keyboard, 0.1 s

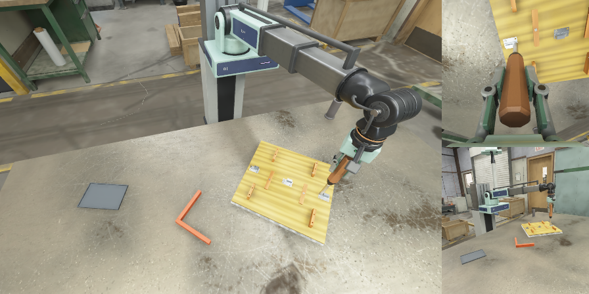R 345 494 317, 0 100 -1, -82 1 58, 27. Base. Camera 670, -1 77 64, 100 1 0

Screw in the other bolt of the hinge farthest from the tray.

> f1 x18
